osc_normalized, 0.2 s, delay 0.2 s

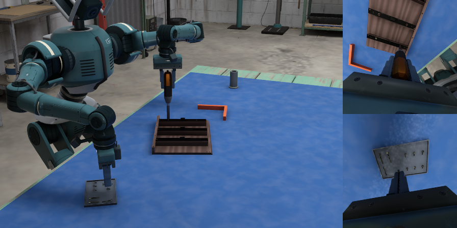R 555 -389 45, 0 1 -100, -77 64 0, 2. L 374 131 181, -1 0 -100, -76 -65 0, 32. Base. Camera 1478 -1224 747, -58 73 -37, 78 62 -1

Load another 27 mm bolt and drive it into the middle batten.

[0.000, 0.000, 0.000, 0.000, 0.000, 0.000, 1.00, -0.014, 0.000, 0.000, 0.000, 0.000, 0.000, 1.00, 0.000, 0.000, 0.000]
